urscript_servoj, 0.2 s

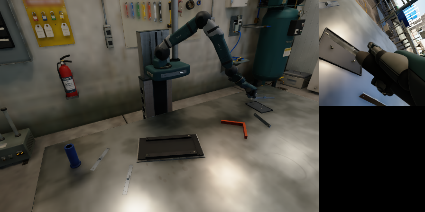R joints -39 48 104 -17 -20, 541 387 78, 25 -6 -97, 58 81 11, 0, tips 66 96 78, 21 32 73, 5 34 71. Torso joints 645. Base. Camera 1212 -543 600, -81 35 -47, 42 91 -5
servoj([-0.6729, 0.8439, 1.8103, -0.2983, -0.3431])
rq_move(255)
set_thumb([0.066, 0.096, 0.078])
set_index([0.021, 0.032, 0.073])
set_middle([0.005, 0.034, 0.071])
set_torso([0.645])
set_base([0.000, 0.000, 0.0000])

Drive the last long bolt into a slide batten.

servoj([-0.6727, 0.7982, 1.7751, -0.2577, -0.5785])
set_thumb([0.064, 0.096, 0.079])
set_index([0.021, 0.033, 0.067])
set_middle([0.005, 0.036, 0.064])
set_base([0.000, 0.000, 0.0002])
